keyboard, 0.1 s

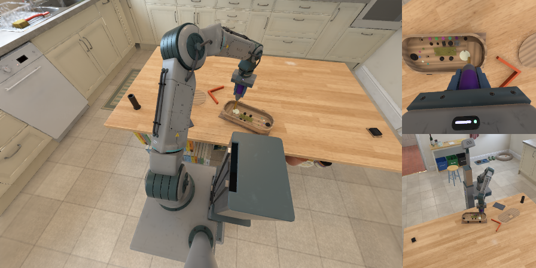R 212 515 587, 0 100 0, -89 0 46, 34. Base. Head -80 58. Camera 667, 0 85 53, 100 0 0

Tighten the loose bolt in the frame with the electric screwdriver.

> x10
